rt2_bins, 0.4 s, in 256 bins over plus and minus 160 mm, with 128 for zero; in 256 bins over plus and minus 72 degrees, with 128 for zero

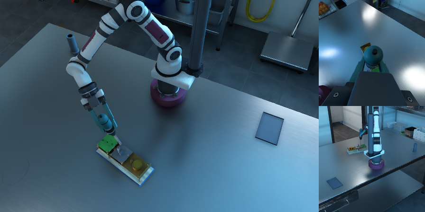R 390 -63 208, 33 61 -72, 75 -63 -20, 37. Camera 804 348 1128, -52 -25 -82, -44 90 0

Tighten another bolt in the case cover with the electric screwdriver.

0 119 140 129 119 121 129 255
